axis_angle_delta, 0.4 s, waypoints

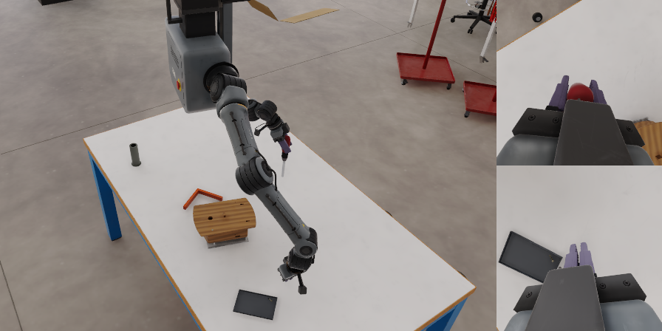R 150 -621 837, 2 37 -93, 99 11 7, 8. L 371 -73 989, 44 -22 -87, -47 -88 -2, 39. Base. Camera -382 -1584 2277, 27 72 -64, 94 -33 3

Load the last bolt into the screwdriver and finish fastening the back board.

right position: -7.9 -2.3 -3.2; rotation: -0.07 0.19 0.98 18.4; gripper: 0.9
left position: 0.0 0.0 0.1; rotation: -0.12 -0.99 0.03 0.1; gripper: 0.0
base: 0.0 0.0 0.0
